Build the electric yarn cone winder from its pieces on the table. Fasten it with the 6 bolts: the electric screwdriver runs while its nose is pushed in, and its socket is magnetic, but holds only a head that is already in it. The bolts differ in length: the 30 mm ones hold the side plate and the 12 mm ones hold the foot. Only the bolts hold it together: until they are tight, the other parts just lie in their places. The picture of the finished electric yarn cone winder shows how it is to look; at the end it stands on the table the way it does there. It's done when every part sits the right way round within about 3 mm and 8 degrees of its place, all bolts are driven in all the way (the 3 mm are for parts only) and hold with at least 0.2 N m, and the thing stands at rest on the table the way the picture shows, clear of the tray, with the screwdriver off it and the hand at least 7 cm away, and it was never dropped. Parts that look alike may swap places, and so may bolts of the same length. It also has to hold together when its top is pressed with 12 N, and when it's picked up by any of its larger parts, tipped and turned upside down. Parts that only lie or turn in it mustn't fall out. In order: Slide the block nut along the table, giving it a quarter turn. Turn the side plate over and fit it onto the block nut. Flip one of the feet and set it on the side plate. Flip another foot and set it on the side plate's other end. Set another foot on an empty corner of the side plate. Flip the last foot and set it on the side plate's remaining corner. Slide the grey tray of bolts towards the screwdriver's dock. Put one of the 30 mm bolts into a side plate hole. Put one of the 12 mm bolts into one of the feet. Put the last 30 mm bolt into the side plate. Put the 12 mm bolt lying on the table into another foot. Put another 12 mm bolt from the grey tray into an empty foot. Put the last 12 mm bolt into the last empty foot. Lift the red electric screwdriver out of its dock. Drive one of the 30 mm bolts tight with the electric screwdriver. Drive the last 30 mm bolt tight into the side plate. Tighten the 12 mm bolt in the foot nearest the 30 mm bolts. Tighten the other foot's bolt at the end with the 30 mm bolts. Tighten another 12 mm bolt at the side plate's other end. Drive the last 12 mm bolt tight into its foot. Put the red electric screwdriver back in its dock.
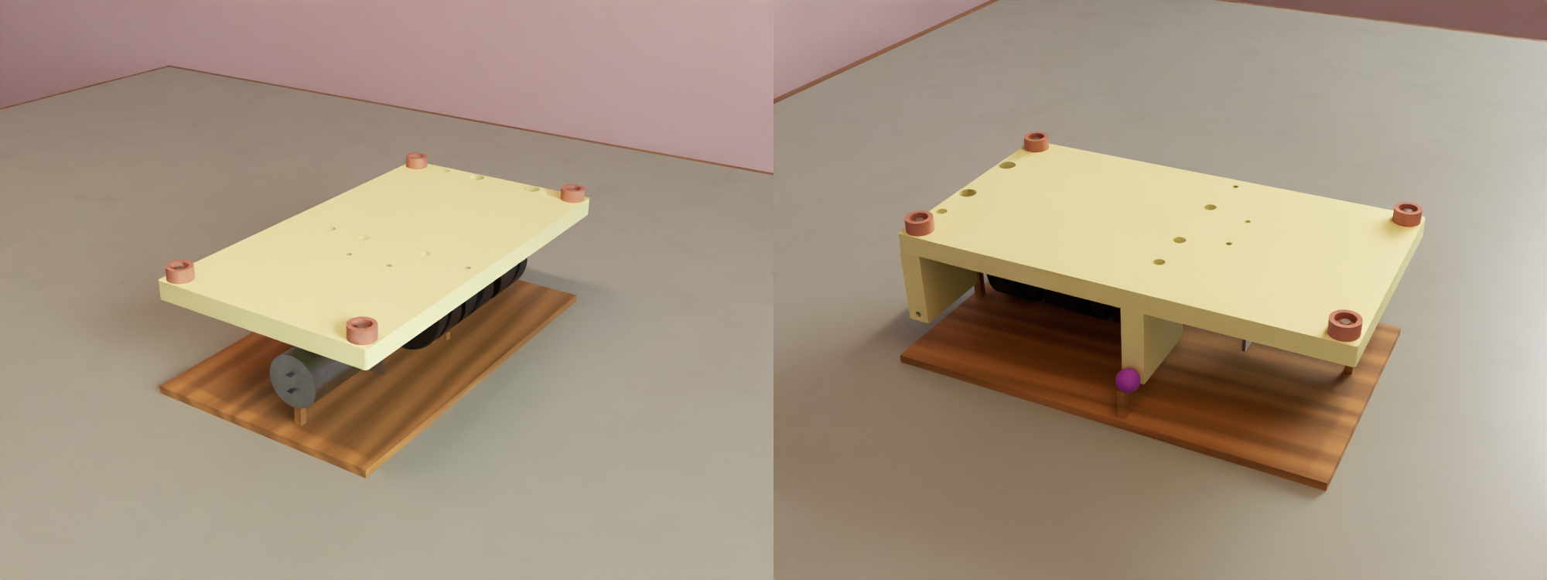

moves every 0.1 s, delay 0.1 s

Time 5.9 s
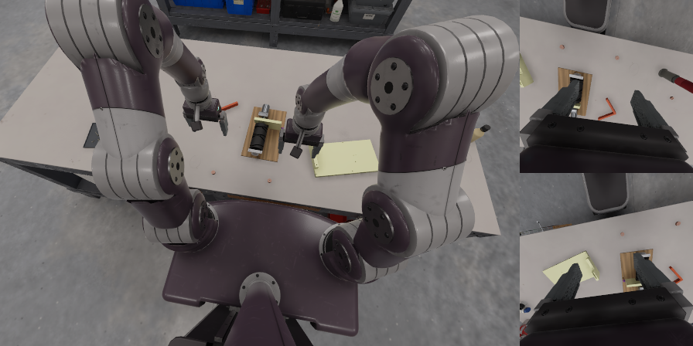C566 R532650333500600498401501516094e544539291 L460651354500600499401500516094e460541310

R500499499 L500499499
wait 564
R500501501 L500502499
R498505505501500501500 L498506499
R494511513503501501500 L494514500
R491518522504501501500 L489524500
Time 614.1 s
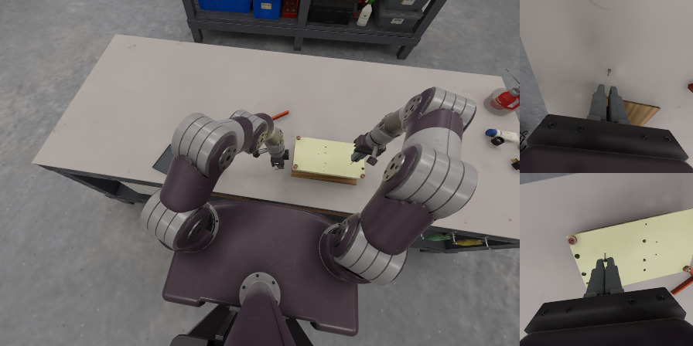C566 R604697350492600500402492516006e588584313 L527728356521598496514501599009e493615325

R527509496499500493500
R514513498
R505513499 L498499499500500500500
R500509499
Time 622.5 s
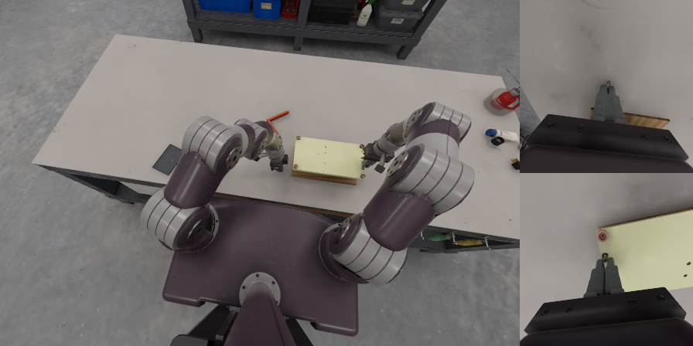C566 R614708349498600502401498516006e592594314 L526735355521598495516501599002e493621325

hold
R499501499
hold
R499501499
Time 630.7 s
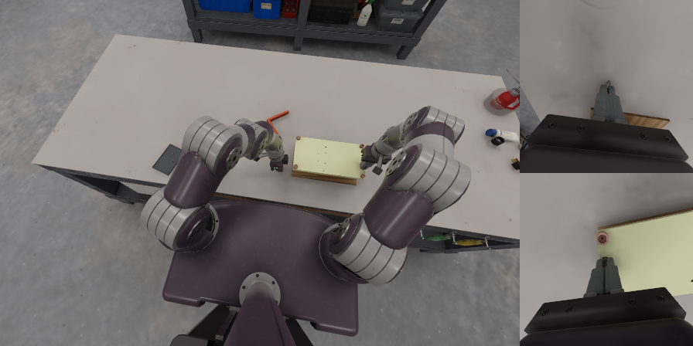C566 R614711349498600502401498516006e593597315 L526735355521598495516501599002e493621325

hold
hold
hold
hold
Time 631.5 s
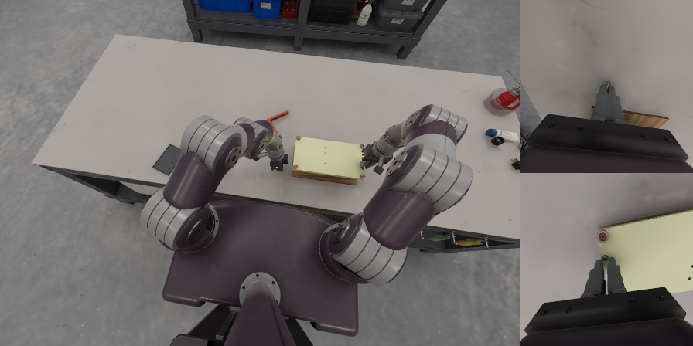C566 R614709349498600502401498516011e593595314 L526733355521598496516501599002e493619325

R466483502501500505500 L495477500494479498500
R454488503501500508500 L491483500491466497500
R448492505501500509500 L489489501488457497500
R446493505501500510500 L489491501485454497500
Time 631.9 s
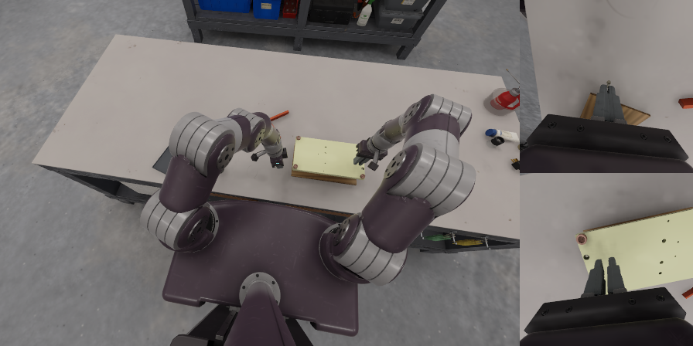C566 R602703351491600503402491516011e587588315 L525725356525597495486509599002e491610326

R446493505501500510500 L489491502484453497500
R446493504501500510500 L489491501484453497500
R446493503501499510500 L489491500483454497500
R446493504502499511500 L489491500482455497500
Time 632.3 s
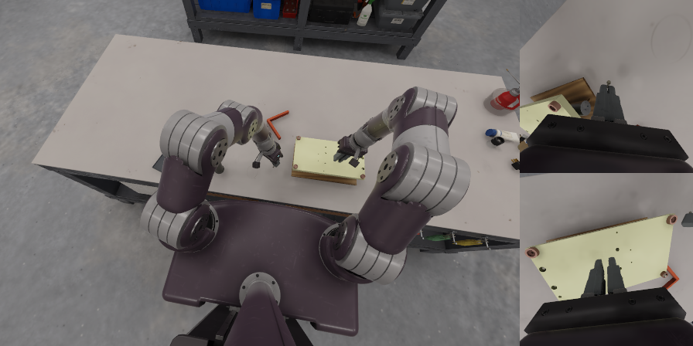C566 R580700353479598504404478516011e578585316 L521721356533594494428529563002e486606328

R445493505502500511500 L490491501481455497500
R445493505501500510500 L490491501480455497500
R445492505501500510500 L489492500479455498500
R446492505501500511500 L489491501478456498500
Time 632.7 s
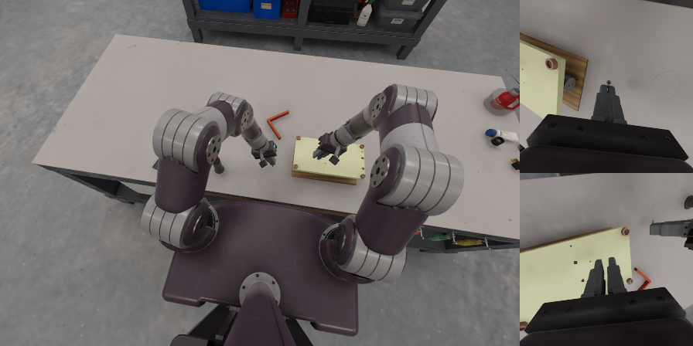C566 R555697355464593506408464515011e566583318 L516717357542590493410541486002e480602333

R447493504502500511500 L489491500477457498500
R447492504502500511500 L489491500476457498500
R449494504501500510500 L490491500476458498500
R453498505501500509500 L490491501475459498500
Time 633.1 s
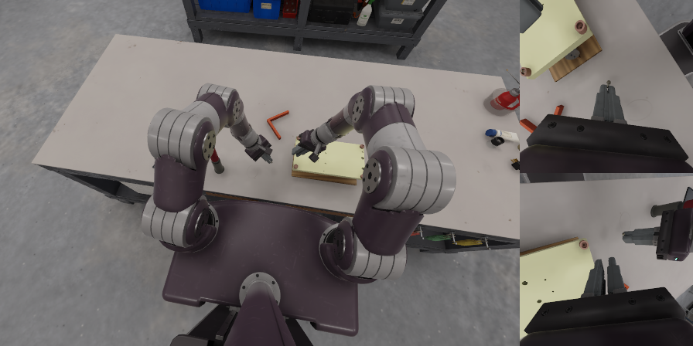C566 R535695357453588507413452514011e560584318 L512714358548587491435529430002e477600336

R460505504501500507503 L492492501478465499500
R469514503 L494495500484475499500
R478517502501500502496 L497497500490485500500
R486516501 L499498499496494500500
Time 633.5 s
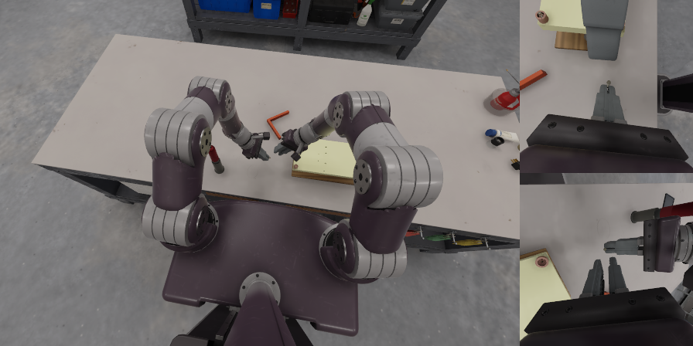C566 R518698359445583508418445514014e551591320 L509711358555583491482501402002e472598339

R492510500501500501500
R497504500
hold
hold
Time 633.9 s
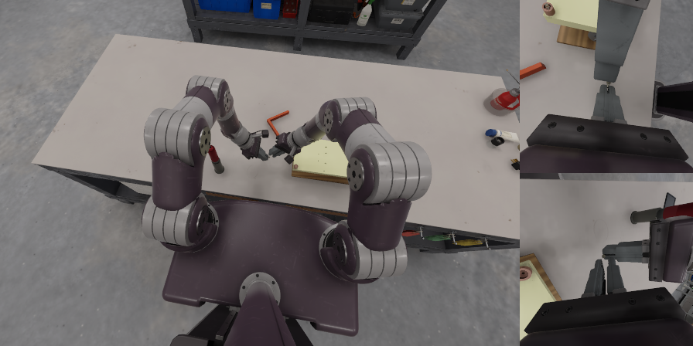C566 R514702360444583508418444513010e549594320 L509711358555583491484499401002e472598339

hold
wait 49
R499502499
R497506499
R496508499
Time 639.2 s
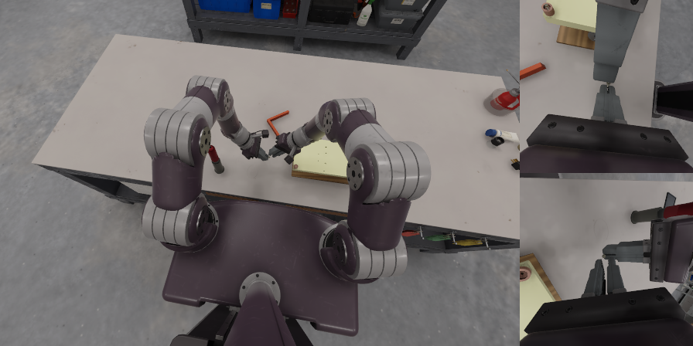C566 R514703360444583508418444513010e549594320 L509711358555583491484499401002e472598339

R496508500
R497505500
R498503500
R499502499
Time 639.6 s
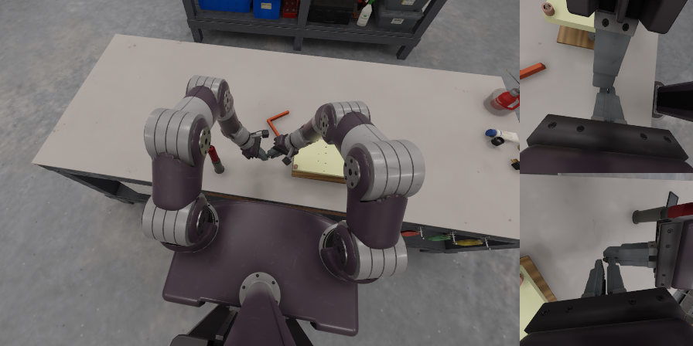C566 R513706360444583508418444513010e548598321 L509711358555583491484499401002e472598339

hold
hold
R500499499500500500490
hold
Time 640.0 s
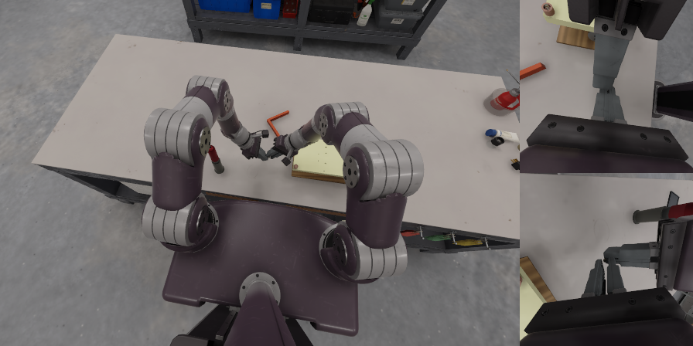C566 R512707360444583508418444513010e548598321 L509711358555583491484499401002e472598339

hold
hold
hold
hold
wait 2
